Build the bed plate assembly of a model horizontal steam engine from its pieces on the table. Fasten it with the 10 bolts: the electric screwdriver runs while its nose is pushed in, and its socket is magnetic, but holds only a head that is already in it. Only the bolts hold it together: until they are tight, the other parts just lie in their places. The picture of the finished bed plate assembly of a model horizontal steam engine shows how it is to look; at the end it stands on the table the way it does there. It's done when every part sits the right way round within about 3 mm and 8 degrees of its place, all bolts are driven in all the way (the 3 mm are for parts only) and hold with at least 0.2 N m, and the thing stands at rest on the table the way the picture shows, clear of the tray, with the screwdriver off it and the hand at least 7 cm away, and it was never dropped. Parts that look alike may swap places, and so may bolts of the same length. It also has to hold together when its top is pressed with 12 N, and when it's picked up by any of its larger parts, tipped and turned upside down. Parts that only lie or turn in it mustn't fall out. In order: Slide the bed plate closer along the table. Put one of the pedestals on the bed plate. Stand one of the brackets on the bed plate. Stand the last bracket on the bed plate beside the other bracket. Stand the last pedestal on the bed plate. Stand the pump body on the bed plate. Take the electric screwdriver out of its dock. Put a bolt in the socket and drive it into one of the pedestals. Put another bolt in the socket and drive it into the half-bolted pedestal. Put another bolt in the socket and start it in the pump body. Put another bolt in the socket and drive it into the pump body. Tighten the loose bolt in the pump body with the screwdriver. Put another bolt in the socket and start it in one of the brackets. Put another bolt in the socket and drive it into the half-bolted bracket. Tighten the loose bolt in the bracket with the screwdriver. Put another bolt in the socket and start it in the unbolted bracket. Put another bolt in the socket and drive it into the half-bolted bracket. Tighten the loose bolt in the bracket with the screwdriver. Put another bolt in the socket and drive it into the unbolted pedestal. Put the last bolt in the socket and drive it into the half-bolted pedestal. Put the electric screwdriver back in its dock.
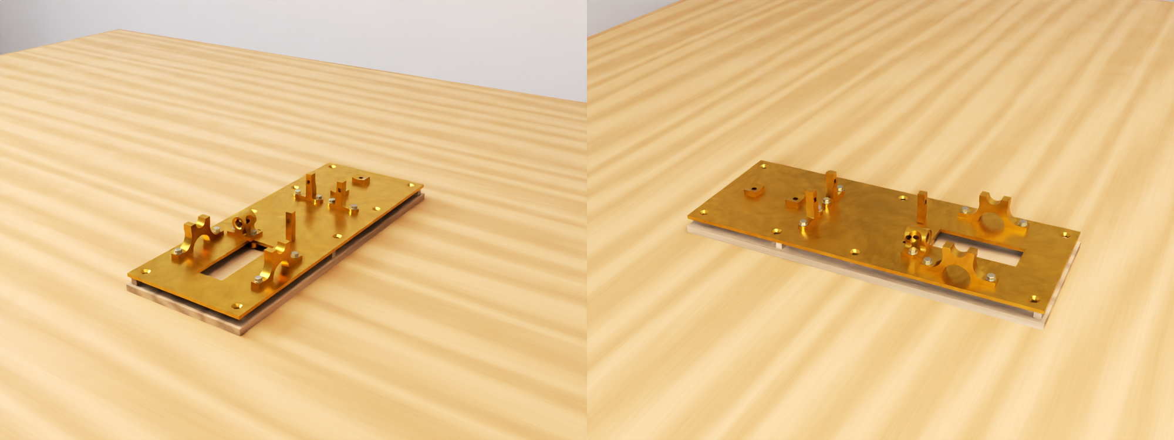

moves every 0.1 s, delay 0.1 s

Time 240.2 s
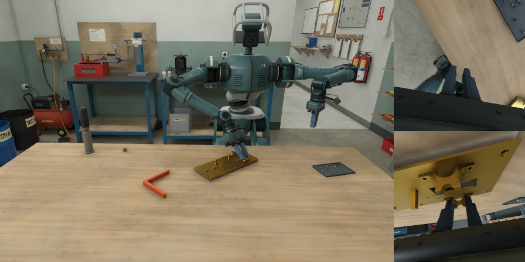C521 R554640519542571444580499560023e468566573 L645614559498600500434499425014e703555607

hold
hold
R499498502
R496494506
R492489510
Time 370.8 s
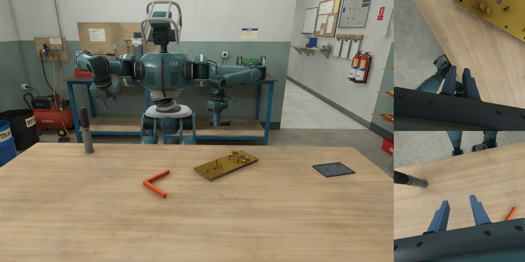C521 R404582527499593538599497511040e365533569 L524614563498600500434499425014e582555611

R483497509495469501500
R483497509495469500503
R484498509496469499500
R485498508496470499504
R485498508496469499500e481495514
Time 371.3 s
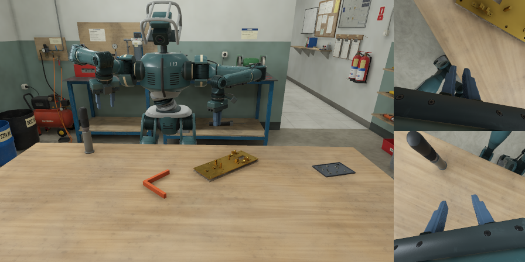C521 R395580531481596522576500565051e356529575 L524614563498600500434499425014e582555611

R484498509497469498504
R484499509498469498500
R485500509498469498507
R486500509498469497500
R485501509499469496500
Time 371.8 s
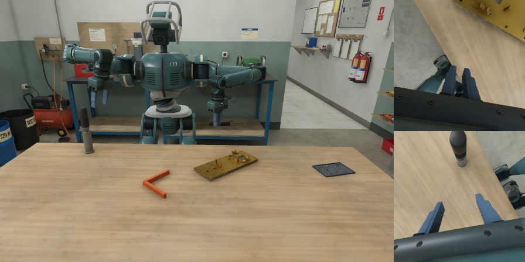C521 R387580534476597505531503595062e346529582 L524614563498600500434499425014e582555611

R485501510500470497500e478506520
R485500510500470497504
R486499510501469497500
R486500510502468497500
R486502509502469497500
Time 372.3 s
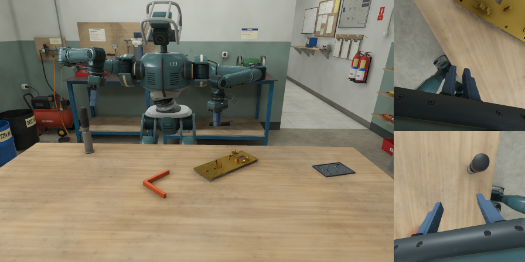C521 R379580540484598492467503594066e332535595 L524614563498600500434499425014e582555611

R486503509502469497500
R485503510503469497500e486509520
R485501510504469498500
R485500510504469498500
R484501510504468498500
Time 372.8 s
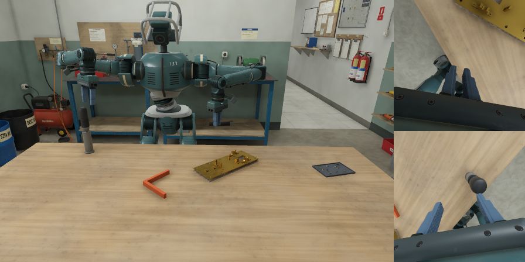C521 R372581545495599491420501560066e325540606 L524614563498600500434499425014e582555611

R484501509504470499500
R485500508504472499500
R487500507504475499500
R490501506504480500500
R493501504503485500500
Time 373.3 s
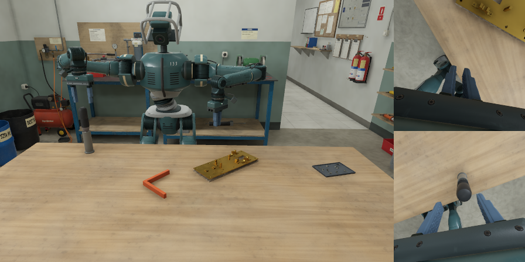C521 R365582550500600497401500514066e322544611 L524614563498600500434499425014e582555611

R495500502501491500500
R497499501500495500500
hold
hold
hold
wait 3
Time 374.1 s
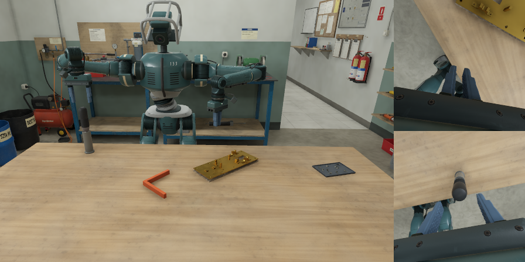C521 R364582550500600498400500504066e321545612 L524614563498600500434499425014e582555611

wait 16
R500504500
R500512499
R500519498
R500524498e499502501
R500527498 Le500501500
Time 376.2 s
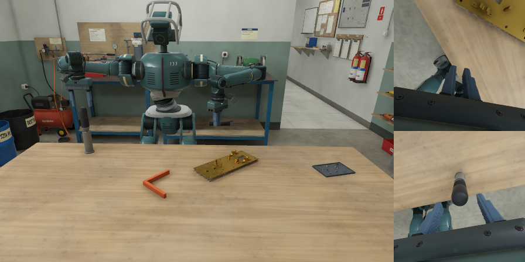C521 R364589550500600498400500504066e321546612 L524614563498600500434499425014e582554611

R500529499
R500529500e499505501
R500527500 Le500499500
R500524501
R500517500e500502500
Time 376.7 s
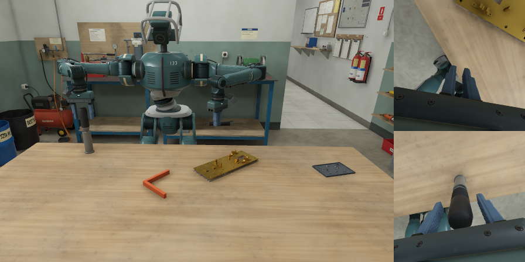C521 R363605550500600498400500504066e320550613 L524614563498600500434499425014e582555611

R501509500500500500500
hold
hold
R500500500500500500460
R500500500500500500460
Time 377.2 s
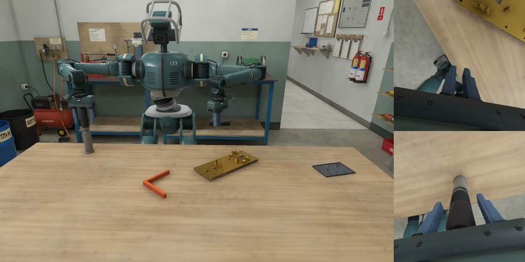C521 R364607550500600498400500504061e320550613 L524614563498600500434499425014e582554611

R500500500500500500460
R500500500500500500460
R500500500500500500460
R501500500500500500490
R501500500500500500490
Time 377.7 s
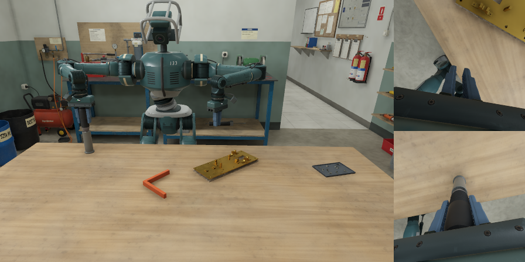C521 R363607549500600498400500504037e320550613 L524614563498600500434499425014e582554611

R501500500500500499490
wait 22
R501498500
R501490500
R501479499
R499468499
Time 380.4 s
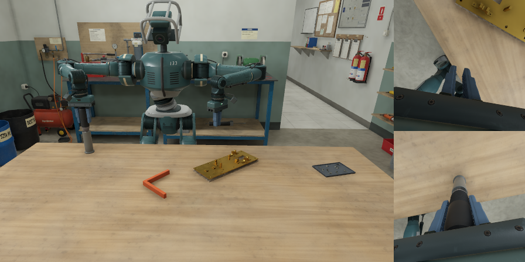C521 R364604549500600499400501504037e320549613 L524614563498600500434499425014e582554611

R498462499
R499458499
R500457499
R501460499
R501465500e504486495
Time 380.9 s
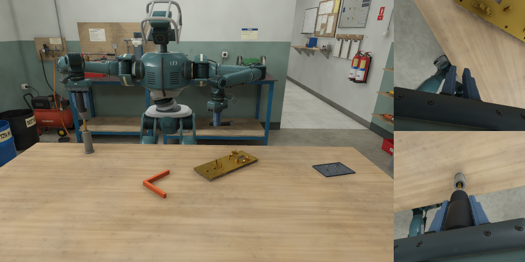C521 R363583549501600498400501504037e322544611 L524614563498600500434499425014e582554611

R500473500
R500482501
R499491501
hold
hold
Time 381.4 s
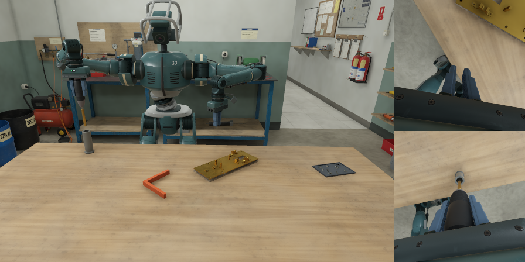C521 R363573549500600498400500504037e323541610 L524614563498600500434499425014e582554611

hold
hold
hold
hold
R501499500
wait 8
B500501500
B500503500
B500507500
B500510500
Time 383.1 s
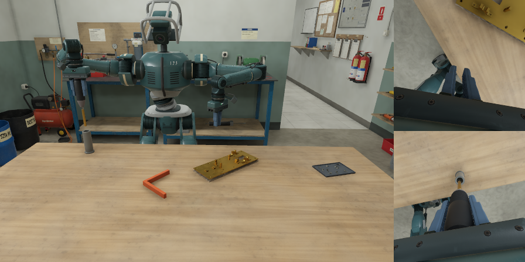C521 R364573549500600498400501504037e324541610 L525614563498600500434499425014e583554611

B500512500
B500515500
B500518500
B501520501
B501522501
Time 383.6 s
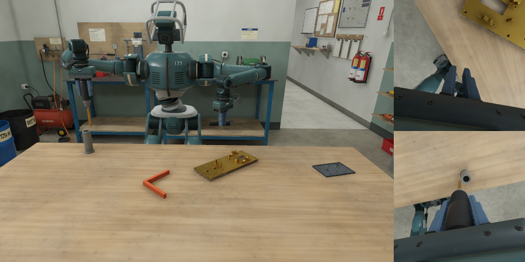C521 R372573549500600498400501504037e333541610 L533614563498600500434499425014e592554611

B500525500
B500527500
B500529500
B501531500
B501533500
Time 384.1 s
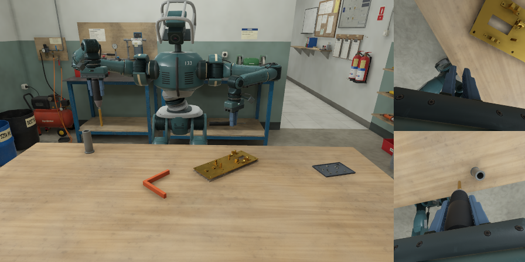C521 R387573549500600498400501504037e348541609 L548614562498600500434499424014e607554611

B500534501
B500535501
B501537500
B501538500
B500538501
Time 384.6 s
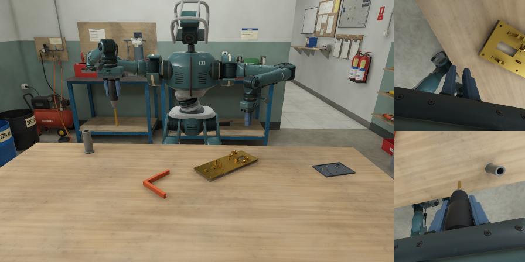C521 R407573548500600498400501504037e368541609 L568614562498600500435499424014e628554610

B500538501
B501539500
B501539500
B500539501
B500538501
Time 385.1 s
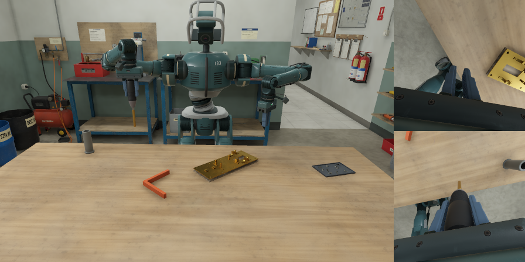C521 R429573548500600498400500504037e390541608 L590614562498600500435499424014e649554611

B501538500
B501537500
B500536500
B500535501
B501534501
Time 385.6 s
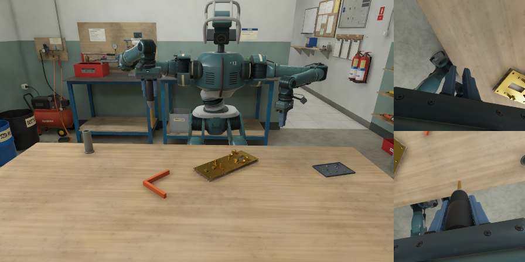C521 R447573547500600498400500504037e406541608 L608614562498600500435499424014e666554610

B501532500
B500529500
B500528500
B500526500
B501524500
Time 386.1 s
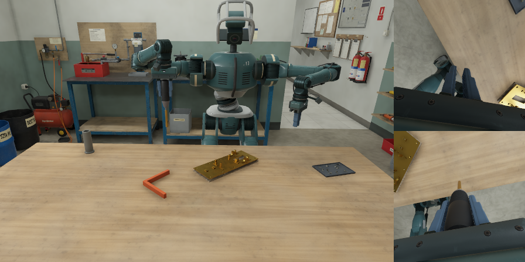C521 R466573547500600498400500504037e427541608 L627614562498600500435499424014e686554610

B501521501
B500518501
B500516500
B500514500
B500511500
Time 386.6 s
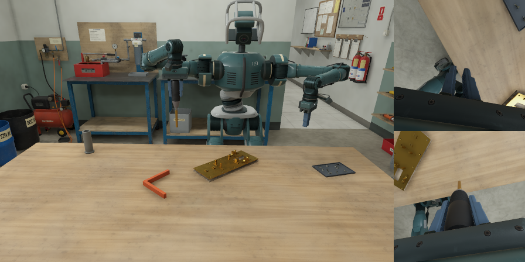C521 R476573547500600498400500504037e435541607 L637614562498600500435499424014e694554611

B500508500
B500505500
hold
hold
hold
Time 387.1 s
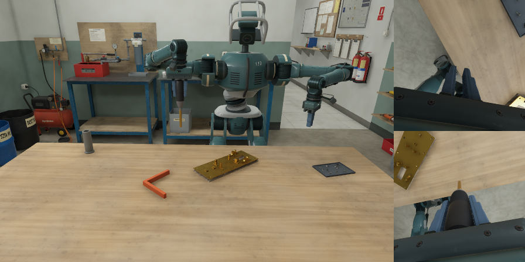C521 R480573547500600498400500504037e439541607 L641614562498600500435499424014e698554611

hold
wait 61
R500498500
R500491501 L501501493500502500500
R501483502 L502502485500505500500
R511481499 L504504476500509500500
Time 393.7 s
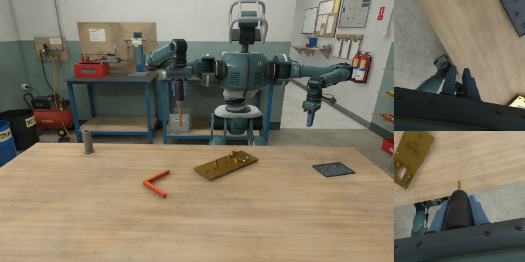C521 R480571547500600498400501504037e439540607 L641614560498600500433499425014e697554608

R524484494 L506506469500511500495
R537491489500499500500 L506507462500513500500
R546497487500498500500 L506507457500515500500
R549499488e523484471 L506508455499516500500
R548498489500499500500 L506508454499516500500e483500472
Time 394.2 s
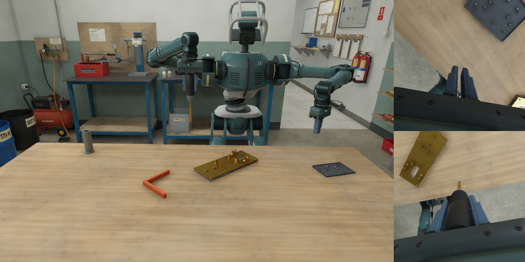C521 R498566543500600499400500502037e448533594 L644618540498600501417499444008e691555596

R548497489 L506508454499516500500
R548498487500499500500 L506508455499516500500
R547499487500498500500 L507508462500514500500
R547498487 L507505469499511500500
R547498487e536491478 L505504478499508500500
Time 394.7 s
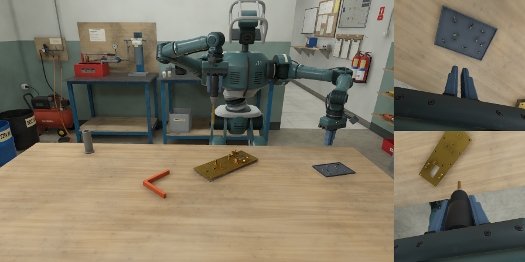C521 R522565536500600499400500500037e462527581 L648622518498600502406499467008e682556584

R547498487500499499500 L503503485499505499500
R547498489500498500500 L501501492499503499500
R547500491
R548500490499499500500e543495486
R548500488499499499500 L500500500
